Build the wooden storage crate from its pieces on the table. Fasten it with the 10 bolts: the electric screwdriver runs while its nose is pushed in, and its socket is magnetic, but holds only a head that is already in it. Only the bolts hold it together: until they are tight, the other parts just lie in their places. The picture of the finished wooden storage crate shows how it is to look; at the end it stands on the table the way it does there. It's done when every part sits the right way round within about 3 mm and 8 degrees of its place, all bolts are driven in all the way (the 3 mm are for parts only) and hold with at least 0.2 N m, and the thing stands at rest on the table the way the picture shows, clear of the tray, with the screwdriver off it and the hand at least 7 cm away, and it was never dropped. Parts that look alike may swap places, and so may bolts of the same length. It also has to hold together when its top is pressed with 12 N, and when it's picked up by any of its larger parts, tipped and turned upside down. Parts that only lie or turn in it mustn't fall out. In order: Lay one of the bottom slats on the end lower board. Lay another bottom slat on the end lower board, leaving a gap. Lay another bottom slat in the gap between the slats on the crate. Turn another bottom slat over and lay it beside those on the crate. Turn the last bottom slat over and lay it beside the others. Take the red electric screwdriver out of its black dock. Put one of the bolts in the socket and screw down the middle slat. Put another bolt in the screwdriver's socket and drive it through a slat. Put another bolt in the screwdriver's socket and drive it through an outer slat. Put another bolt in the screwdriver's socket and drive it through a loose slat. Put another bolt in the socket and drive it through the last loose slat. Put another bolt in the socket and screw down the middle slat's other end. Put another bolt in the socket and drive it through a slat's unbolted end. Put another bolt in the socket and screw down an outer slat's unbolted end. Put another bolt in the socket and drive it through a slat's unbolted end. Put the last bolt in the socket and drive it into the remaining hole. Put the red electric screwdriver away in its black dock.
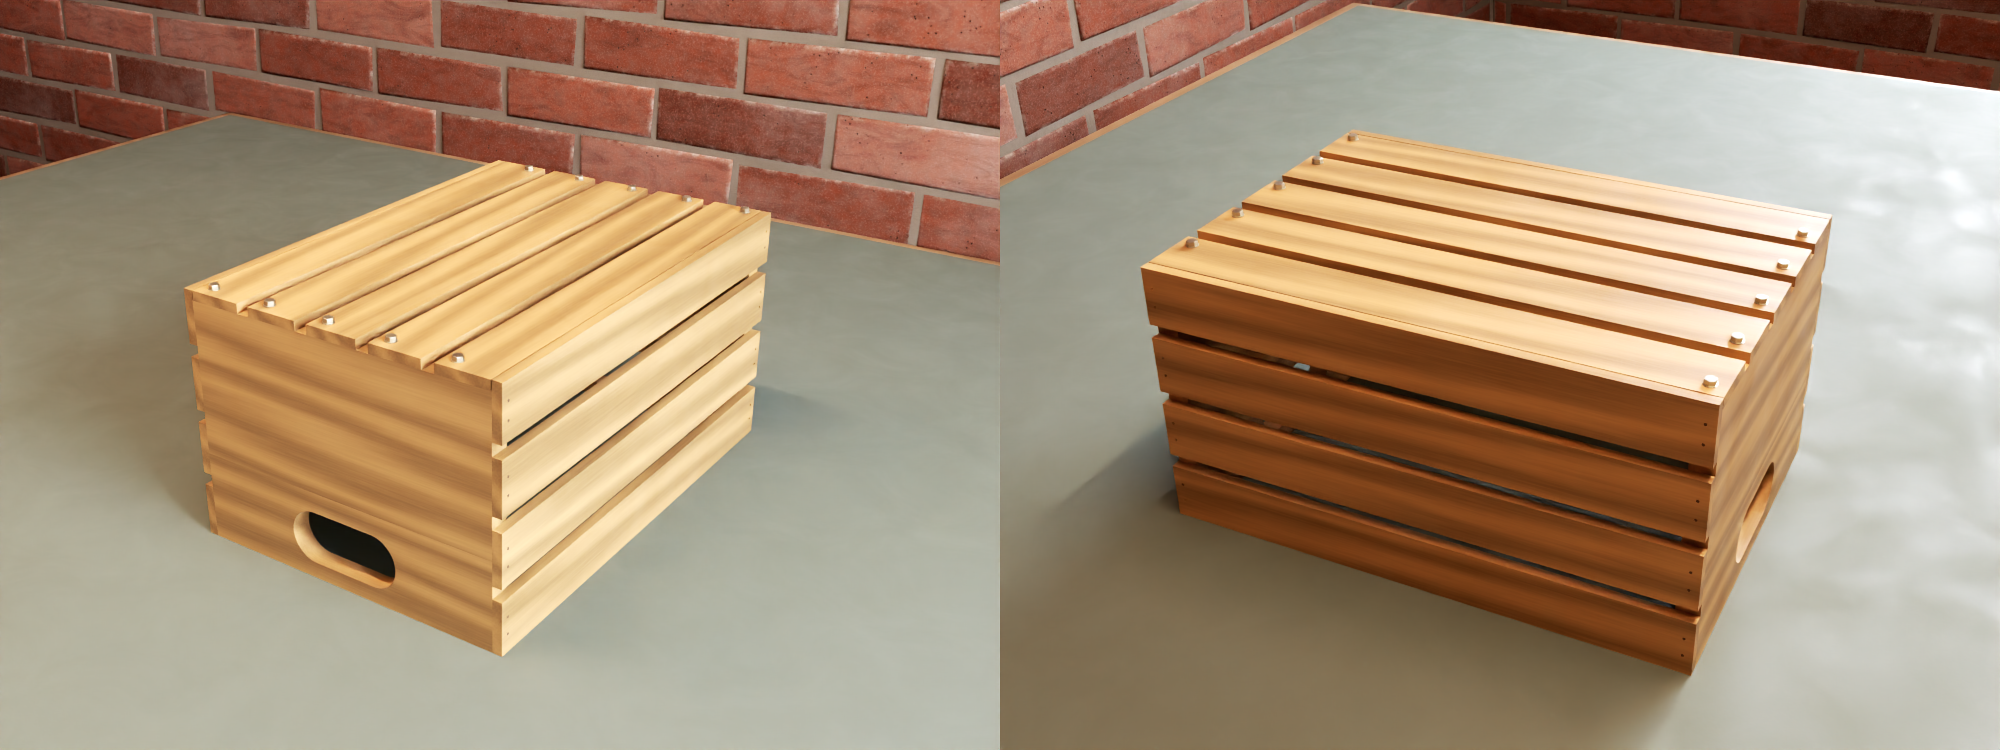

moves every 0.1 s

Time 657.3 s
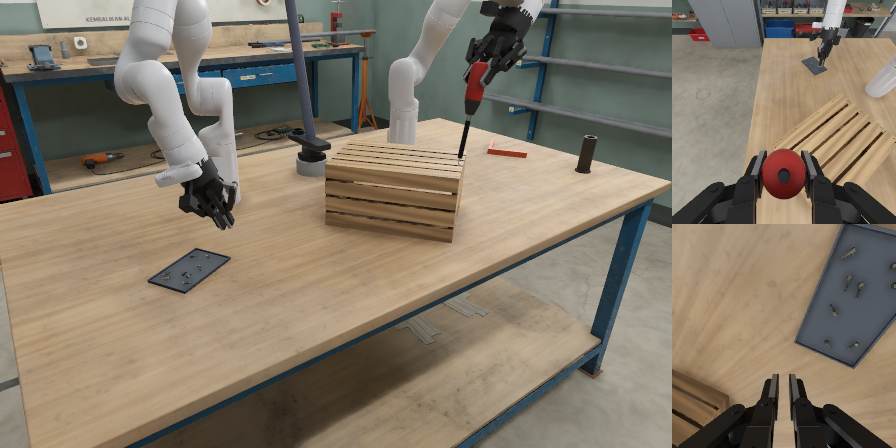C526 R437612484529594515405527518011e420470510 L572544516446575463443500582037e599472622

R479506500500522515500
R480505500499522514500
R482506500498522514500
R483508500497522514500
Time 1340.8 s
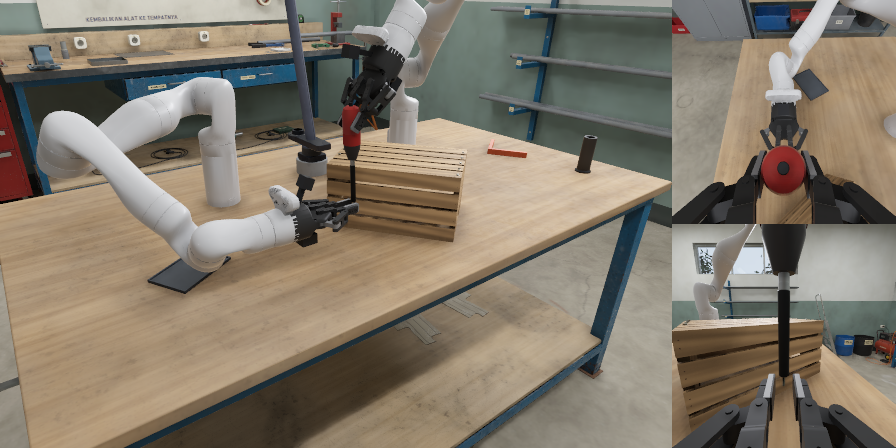C526 R504606491583499556556500417019e375565466 L504561491452581467444501583037e577484588

hold
hold
hold
hold
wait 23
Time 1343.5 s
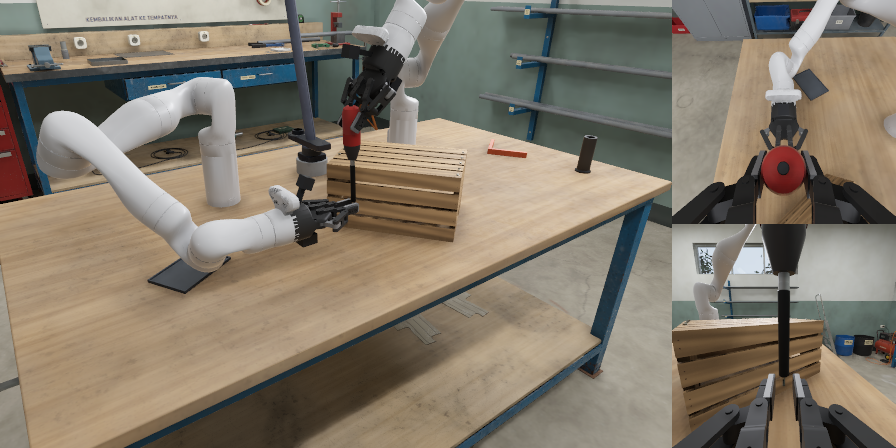C526 R504606491583499556556500417019e375565466 L504562491452581467444501583037e577484588

R497500498 L500496500
R490500493 L501491500
R483498488 L500484505500500501500
R478494484 L498478516499500502500
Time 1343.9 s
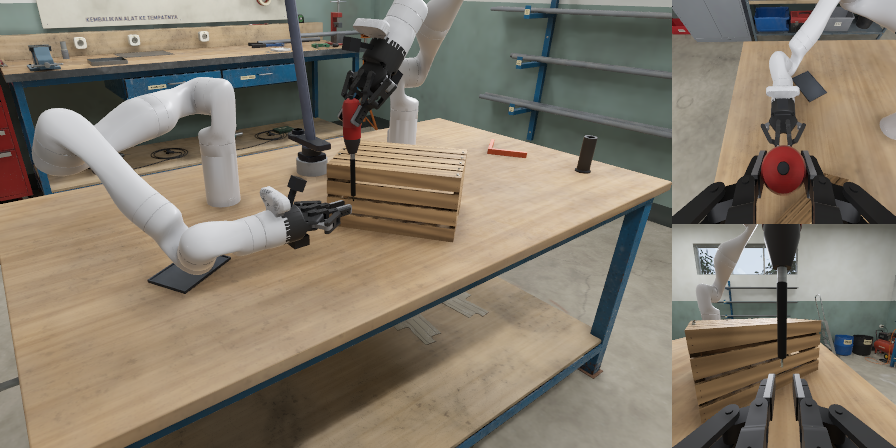C526 R500606488583499556556500417019e373564467 L504558492451581467444500583037e577483589

R477491483500500500492 L496475529497501504500
R477490484 L495474540496501505500
R480491487 L495477546497501505500
R483491489 L496479547497502505500e514480545
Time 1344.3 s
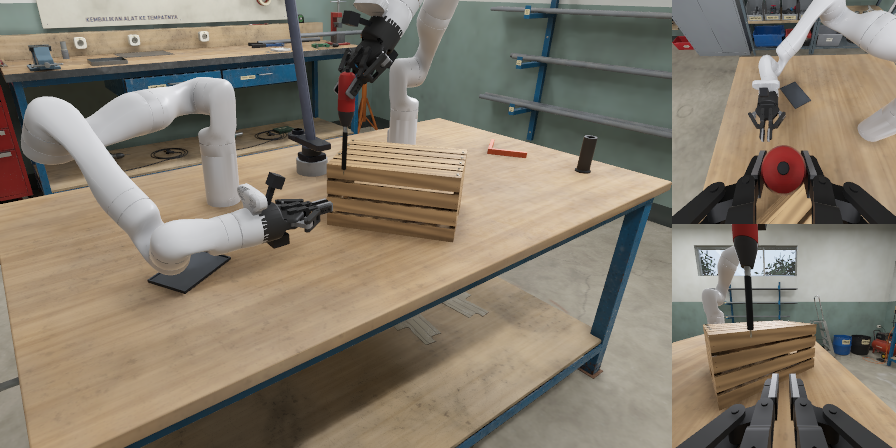C526 R489602481583499556556500417011e368560470 L502547510445575463445501584037e581472606

R486493490 L498484544497502505500
R490496493 L499488541498501504500
R494498495 L498492537498501504500
R497499498 L498495530498502503500
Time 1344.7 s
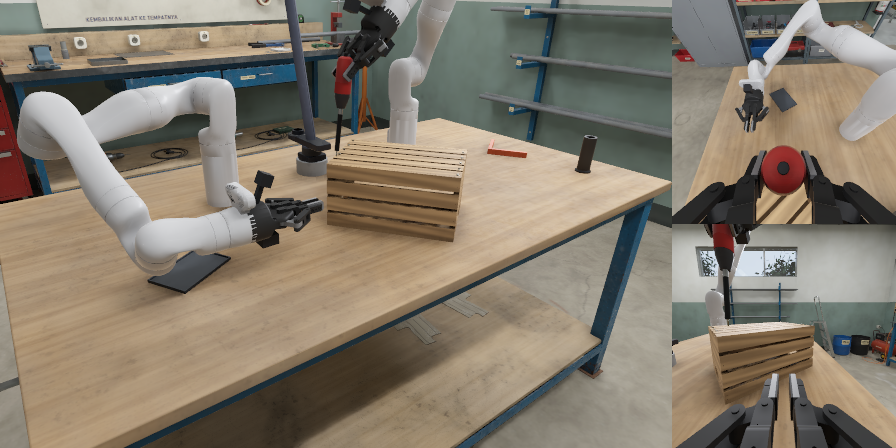C526 R486600478583499556556500417011e366558471 L501543527440570460446502584037e585466624

L501499523499502503500e512498518
L502501518
L503504513500500502500
L501504506
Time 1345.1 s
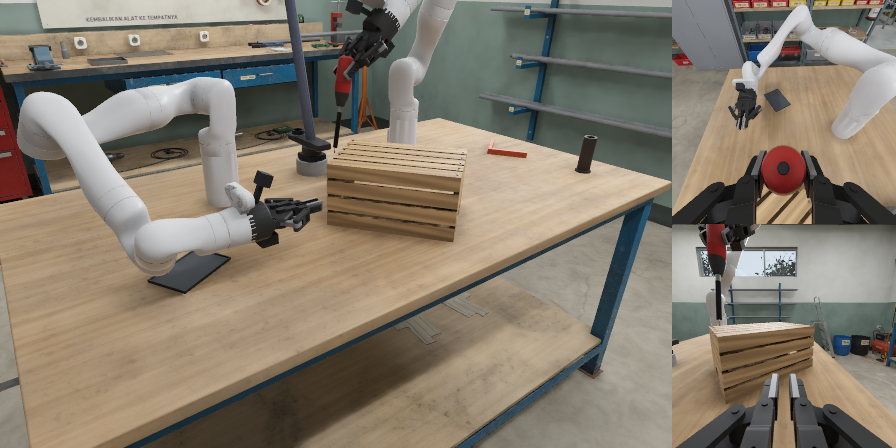C526 R485600478583499556556500417011e366558471 L502544534438568460447501585037e588465631

L501503500
hold
hold
hold
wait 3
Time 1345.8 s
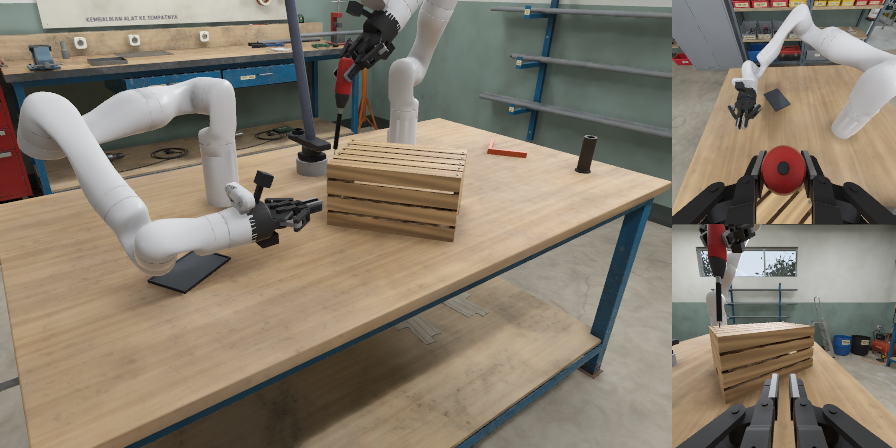C526 R485600478583499556556500417011e366558471 L502544534438568460447501585037e589465630

hold
hold
hold
hold
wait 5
